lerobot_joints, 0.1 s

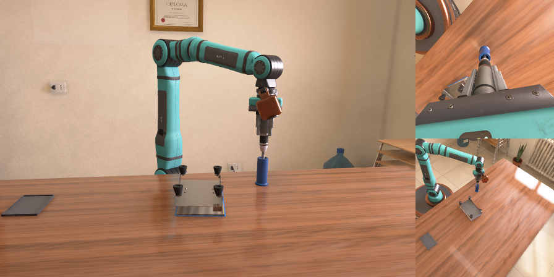R joints -8 -6 107 0 79 60, 590 72 194, 0 0 -100, 79 61 0, 30. Base. Camera 1427 -802 418, -78 58 -21, 59 80 2
{"j1.pos": -7.7, "j2.pos": -6.1, "j3.pos": 106.6, "j4.pos": 0.2, "j5.pos": 78.8, "j6.pos": 59.9, "grip.pos": 27, "forward.pos": 0.0, "left.pos": 0.0, "turn_left.pos": 0.0}

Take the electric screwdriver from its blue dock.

{"j1.pos": -7.5, "j2.pos": -6.3, "j3.pos": 100.8, "j4.pos": 0.2, "j5.pos": 84.9, "j6.pos": 59.6, "grip.pos": 18, "forward.pos": 0.0, "left.pos": 0.2, "turn_left.pos": 0.0}
